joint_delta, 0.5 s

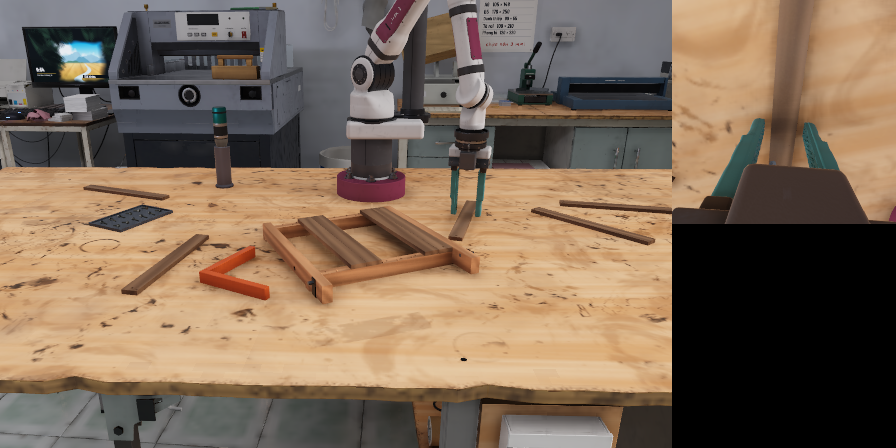R joints -44 33 133 3 18 50, 196 200 20, -4 1 -100, -31 -95 0, 40. Camera 1349 -32 384, -94 -4 -33, -4 100 -1

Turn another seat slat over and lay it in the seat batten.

R440500526578481493500
